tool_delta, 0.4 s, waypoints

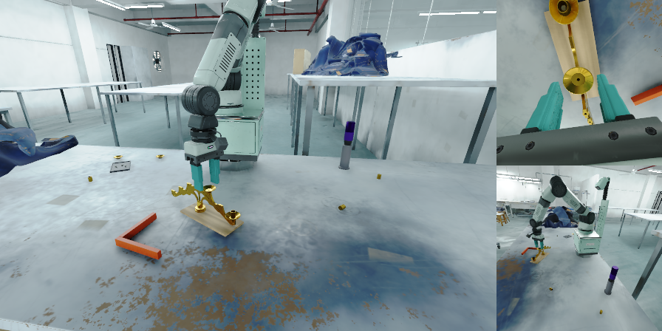R -116 287 609, 0 100 0, -65 0 -76, 48. Camera 401, 0 36 93, 100 0 0

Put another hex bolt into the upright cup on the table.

R475496459500497503497
